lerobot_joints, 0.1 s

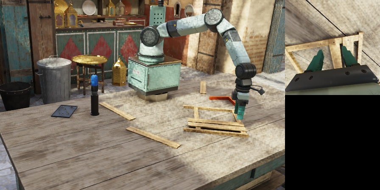R joints -35 67 -33 79 44 46 118, 554 124 68, 1 0 -100, 76 -65 0, 58. Camera 1391 -1048 645, -77 54 -35, 56 83 4
{"j1.pos": -34.7, "j2.pos": 67.0, "j3.pos": -32.7, "j4.pos": 79.2, "j5.pos": 43.7, "j6.pos": 46.2, "j7.pos": 117.7, "grip.pos": 62}

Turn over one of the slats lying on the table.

{"j1.pos": -37.6, "j2.pos": 62.8, "j3.pos": -30.7, "j4.pos": 87.0, "j5.pos": 43.0, "j6.pos": 41.9, "j7.pos": 111.7, "grip.pos": 62}
